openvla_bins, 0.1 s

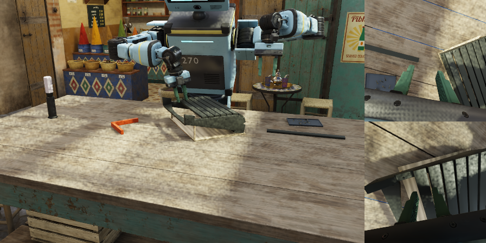R -1 -108 1542, 22 90 38, 92 -32 24, 28. L 349 -198 1354, -6 100 7, -96 -8 25, 44. Base. Camera 498, -1 -95 -32

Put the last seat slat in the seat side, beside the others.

128 123 127 127 127 129 66 128 128 128 128 128 128 103 128 128 128
